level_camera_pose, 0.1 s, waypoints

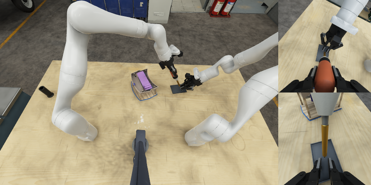R 339 761 509, -56 83 7, 13 0 99, 17. L 225 612 524, 49 87 -7, 27 -23 -93, 36. Camera 810, 0 86 51, 100 0 0
R585690377444583507513500599017 L556653381549587493527477407036

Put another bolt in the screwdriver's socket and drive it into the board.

R585690378444583508514500599017 L554649381550587493528476407020
